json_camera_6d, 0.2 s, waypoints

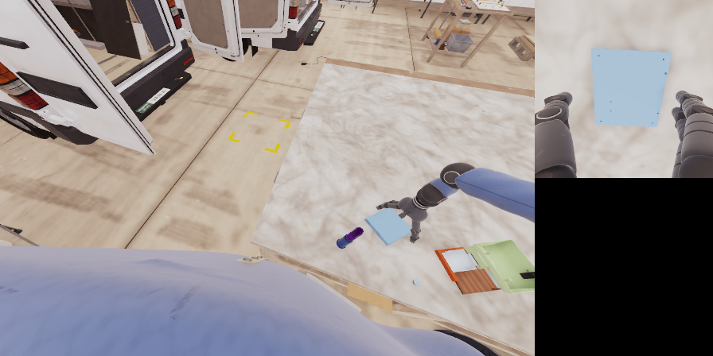R 632 215 874, 4 61 79, -40 -72 57, 152, tips 0 -97 174, 15 95 176, -15 95 176. Base. Head 21 57. Camera 927, -1 -55 -84
{"arm": {"position": [0.632, 0.215, 0.874], "rotation": [-0.917, 0.335, -0.216, -0.397, -0.719, 0.571], "gripper": 0.152, "thumb": [0.000, -0.097, 0.174], "index": [0.015, 0.095, 0.176], "middle": [-0.015, 0.095, 0.176]}, "base": [0.000, 0.000, 0.000], "head": [0.375, 0.988]}

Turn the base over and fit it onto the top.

{"arm": {"position": [0.631, 0.218, 0.877], "rotation": [-0.916, 0.338, -0.217, -0.400, -0.719, 0.568], "gripper": 0.152, "thumb": [0.000, -0.097, 0.174], "index": [0.015, 0.095, 0.175], "middle": [-0.015, 0.095, 0.175]}, "base": [0.000, 0.000, 0.000], "head": [0.375, 0.988]}
